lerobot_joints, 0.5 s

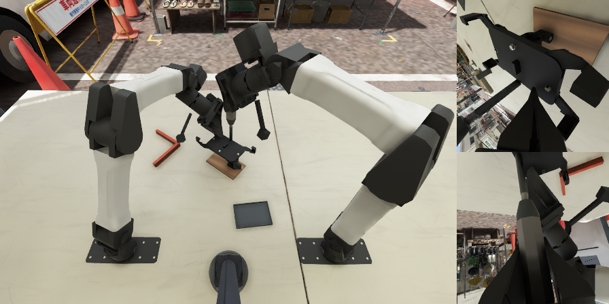R joints 42 6 81 44 89 0, 390 -5 250, 56 51 -65, -67 74 0, 30. L joints 23 32 73 61 43 -14, 402 31 116, -13 -73 -67, 63 46 -63, 0. Camera -85 0 639, 62 0 -78, 0 -100 0
{"right_j1.pos": 41.6, "right_j2.pos": 5.7, "right_j3.pos": 80.7, "right_j4.pos": 44.5, "right_j5.pos": 89.3, "right_j6.pos": -0.3, "right_grip.pos": 40, "left_j1.pos": 22.7, "left_j2.pos": 32.4, "left_j3.pos": 73.3, "left_j4.pos": 60.6, "left_j5.pos": 43.4, "left_j6.pos": -14.2, "left_grip.pos": 0}

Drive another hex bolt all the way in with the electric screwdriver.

{"right_j1.pos": 41.6, "right_j2.pos": 5.6, "right_j3.pos": 81.6, "right_j4.pos": 43.9, "right_j5.pos": 89.4, "right_j6.pos": -0.1, "right_grip.pos": 27, "left_j1.pos": 22.7, "left_j2.pos": 32.4, "left_j3.pos": 73.3, "left_j4.pos": 60.5, "left_j5.pos": 43.4, "left_j6.pos": -14.2, "left_grip.pos": 0}
